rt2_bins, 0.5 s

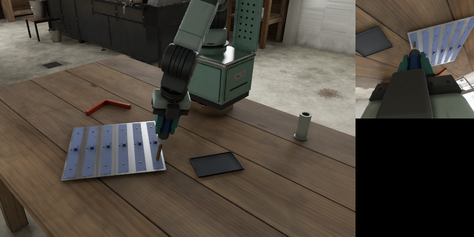R 448 186 153, -4 -30 -95, 81 -57 15, 31. Camera 975 748 609, -63 -61 -48, -70 72 0

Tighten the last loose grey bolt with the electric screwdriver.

0 128 128 125 128 129 128 254
